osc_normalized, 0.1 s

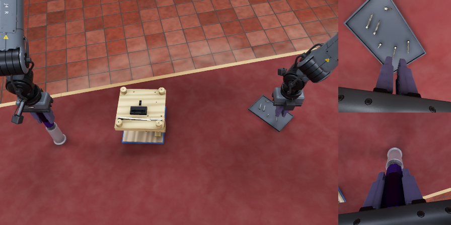R 564 -271 154, 0 1 -100, 42 -91 0, 29. L 118 440 58, 0 0 -100, -42 91 0, 12. Base. Camera 874 406 1078, -47 -28 -84, -46 89 -4

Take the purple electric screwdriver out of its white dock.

[0.000, -0.003, 0.028, 0.000, 0.000, 0.000, 0.59, 0.000, 0.002, -0.024, 0.000, 0.000, 0.000, 0.75, 0.000, 0.000, 0.000]
